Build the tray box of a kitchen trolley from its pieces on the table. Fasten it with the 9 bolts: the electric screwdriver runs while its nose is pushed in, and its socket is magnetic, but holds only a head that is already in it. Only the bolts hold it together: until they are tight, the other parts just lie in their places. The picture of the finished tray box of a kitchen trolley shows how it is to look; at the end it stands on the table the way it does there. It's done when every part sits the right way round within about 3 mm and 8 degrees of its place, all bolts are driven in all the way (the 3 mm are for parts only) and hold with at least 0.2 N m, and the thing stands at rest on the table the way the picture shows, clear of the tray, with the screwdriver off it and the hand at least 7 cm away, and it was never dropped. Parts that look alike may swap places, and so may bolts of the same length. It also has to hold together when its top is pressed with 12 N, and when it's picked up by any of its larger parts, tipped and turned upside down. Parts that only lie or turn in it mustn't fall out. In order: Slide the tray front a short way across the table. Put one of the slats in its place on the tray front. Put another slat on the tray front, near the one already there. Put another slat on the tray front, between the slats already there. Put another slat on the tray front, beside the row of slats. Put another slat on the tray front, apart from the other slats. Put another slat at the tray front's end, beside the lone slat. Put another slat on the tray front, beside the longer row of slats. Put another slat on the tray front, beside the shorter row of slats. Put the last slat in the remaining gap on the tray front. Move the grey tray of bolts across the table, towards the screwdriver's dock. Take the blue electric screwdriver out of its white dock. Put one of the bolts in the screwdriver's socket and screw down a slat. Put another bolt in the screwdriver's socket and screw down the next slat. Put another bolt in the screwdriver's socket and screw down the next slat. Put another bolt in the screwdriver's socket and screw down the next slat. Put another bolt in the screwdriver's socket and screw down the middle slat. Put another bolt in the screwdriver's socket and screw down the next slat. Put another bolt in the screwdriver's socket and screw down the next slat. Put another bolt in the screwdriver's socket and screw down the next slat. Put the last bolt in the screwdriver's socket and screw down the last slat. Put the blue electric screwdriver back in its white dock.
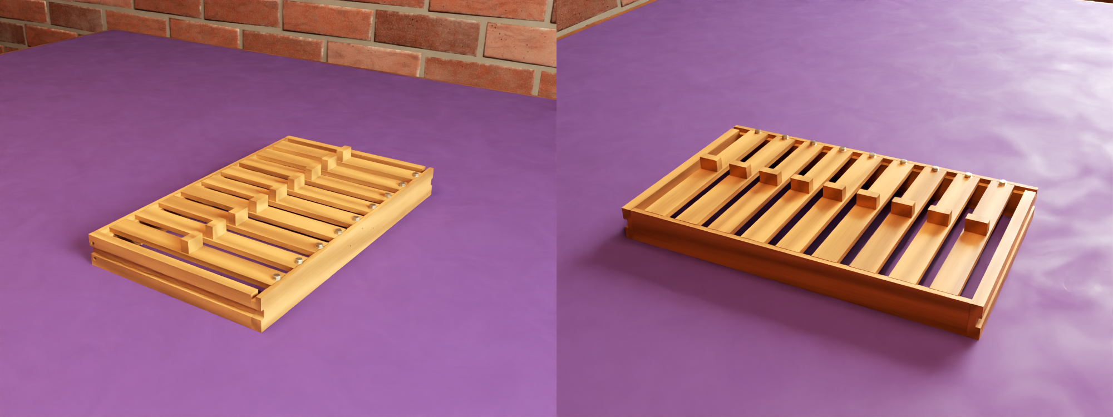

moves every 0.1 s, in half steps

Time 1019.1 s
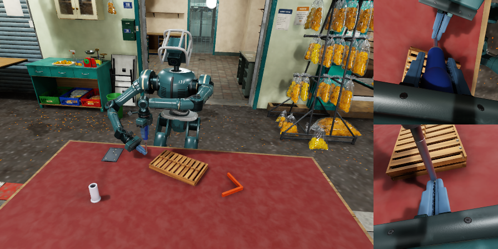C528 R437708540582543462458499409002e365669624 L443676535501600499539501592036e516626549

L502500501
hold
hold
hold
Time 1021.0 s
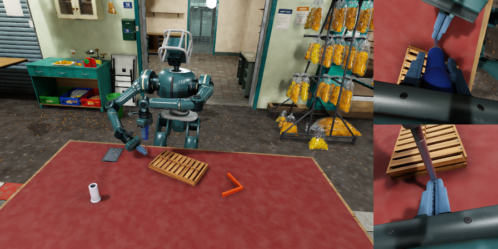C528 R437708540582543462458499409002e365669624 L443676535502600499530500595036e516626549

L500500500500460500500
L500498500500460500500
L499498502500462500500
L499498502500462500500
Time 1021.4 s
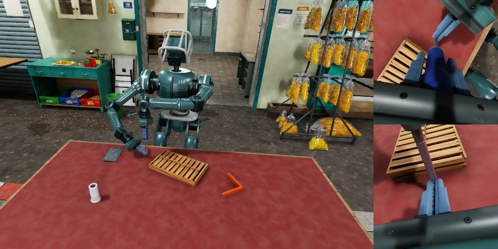C528 R437707540582543462458499409000e365669624 L444677536502600500501500600035e516626549

L497498501500460500500
L500498500500460500500
L500498500500460500500
L500498500500462500500
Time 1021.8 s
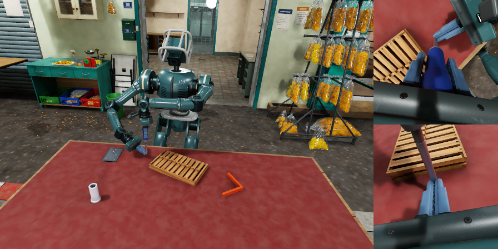C528 R437707540582543462458499409001e365669624 L444677536502600500471500596036e516626549

L500498500500462500500
L500500500500460500500
L500498500502460501500
L500498500500460500500
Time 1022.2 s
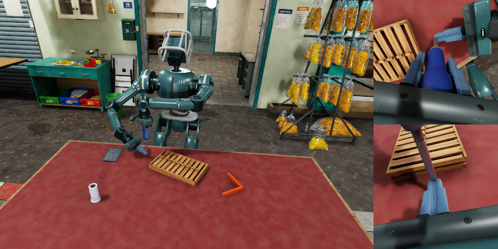C528 R437707540582543462458499409000e365669624 L444677537502600501445500583036e516626549

L499498502500462500500
L499496502500474500500
L499496502499488502500
hold
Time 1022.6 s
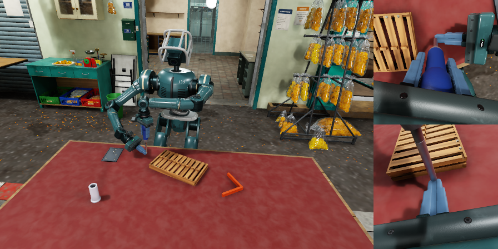C528 R437707540582543462458499409000e365669624 L443676538502600501429501571036e515626549

hold
L500498500
hold
hold
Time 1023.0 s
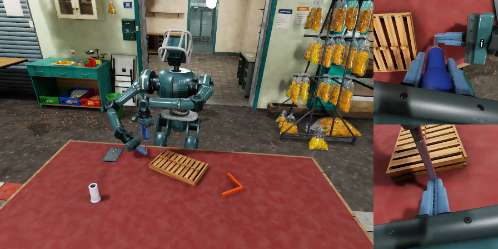C528 R437707540582543462458499409001e365669624 L443676538501600501429501571036e516626549

hold
L500496500
hold
hold
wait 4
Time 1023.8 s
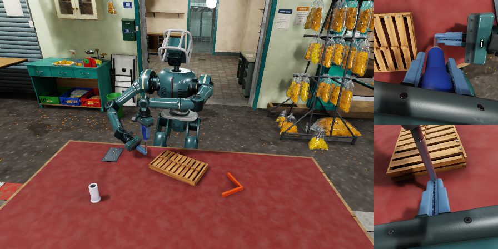C528 R437707540582543462458499409001e365669624 L443676538501600501429501571036e516626549

L500496500
hold
L500494500
hold
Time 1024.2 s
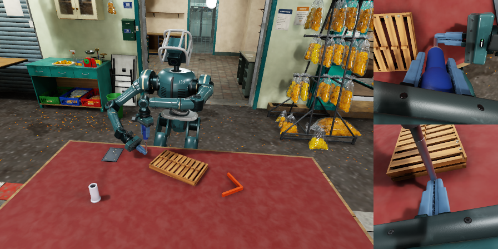C528 R437707540582543462458499409001e365669624 L443676538501600501429501571036e516626549

hold
hold
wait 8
R500502500500500500514 L500498500
R500502500500500500508 L500500500
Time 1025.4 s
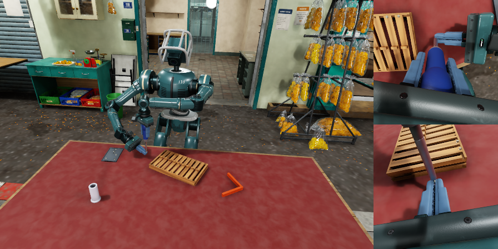C528 R437708540582543462458499409006e365669625 L443676538501600501429500571036e516626549

L500502500
hold
L502498501
L502492501
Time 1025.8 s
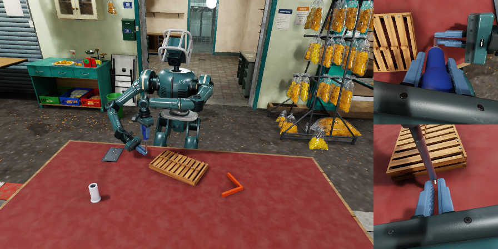C528 R437708540582543462458499409008e365669625 L443676538501600501429500571036e516626549

L500486500
L499480502
L502478501
L508484491
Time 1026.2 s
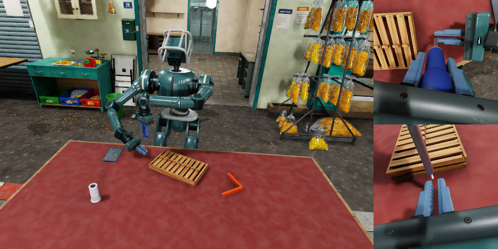C528 R437707540582543462458499409008e365669624 L444672538501600501429500571036e516624549

R503498499502500501492 L519492476
R508492498 L533496459
R519484494501504503500 L546496447
R540478488503506507500 L557496435
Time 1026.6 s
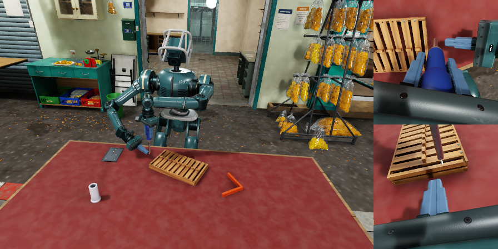C528 R440705539580545461456500410000e365668623 L451672528501600501429500571036e521624547

R560478483505508511500 L563498429
R576482477508512513500 L564500427
R586488474508514513500 L561502428
R588494473508514513500 L554506435
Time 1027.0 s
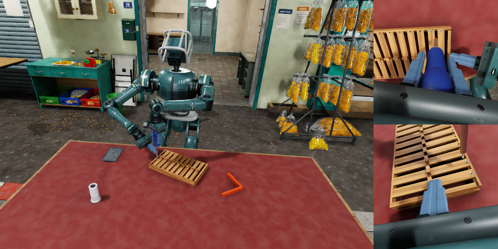C528 R457702534572554457449500414000e367662610 L465672513501600501429500571036e529624546

R583498477508514513500 L546512447
R564502481508512510500 L534518465
R542506485504510508500 L520522482
R522510493 L509518494
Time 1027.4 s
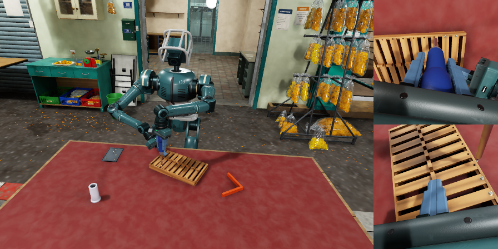C528 R470702530565561454443499418000e378664599 L471677506501600501429500571036e532625546

R508510498 L504512498501500498500
hold
hold
hold
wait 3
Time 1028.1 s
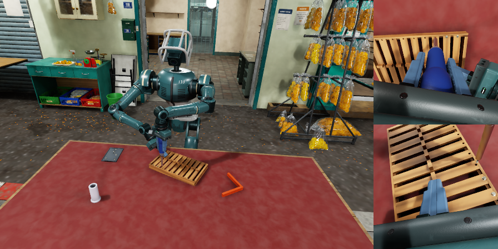C528 R471703530565561454443499418000e379666599 L471678506502600501429500571036e532626546

hold
hold
hold
hold
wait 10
